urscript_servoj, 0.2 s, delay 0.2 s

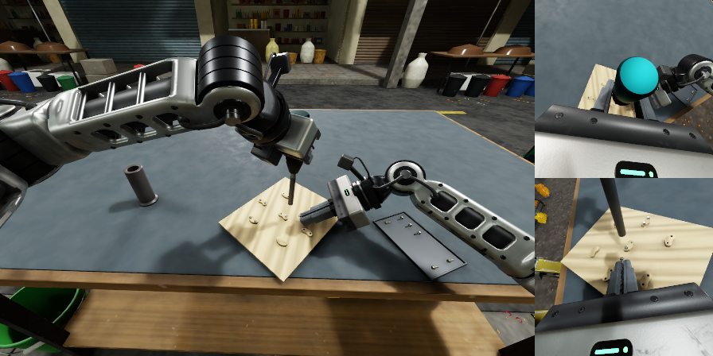R joints 46 43 -48 100 -77 65 -54, 443 -69 22, -1 82 -57, 100 1 0, 2. L joints 92 25 -74 115 -119 79 -124, 458 -35 183, 58 -41 -71, -57 -82 0, 35. Torso joints 249. Base. Camera 127 4 376, 79 4 -61, 5 -100 0
servoj([0.7942, 0.7556, -0.8401, 1.7437, -1.3427, 1.1424, -0.9347]) # right
rq_move(249) # right
servoj([1.5984, 0.4295, -1.2924, 2.0139, -2.0691, 1.3713, -2.1610]) # left
rq_move(175) # left
set_torso([0.249])
set_base([0.000, 0.000, 0.0000])

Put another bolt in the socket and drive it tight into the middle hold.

servoj([0.7198, 0.7696, -0.7001, 1.6939, -1.1224, 1.1436, -1.0910]) # right
rq_move(242) # right
servoj([1.7463, 0.2890, -1.2170, 1.8316, -1.9375, 1.4478, -2.2045]) # left
rq_move(255) # left
set_base([0.000, 0.000, -0.0001])
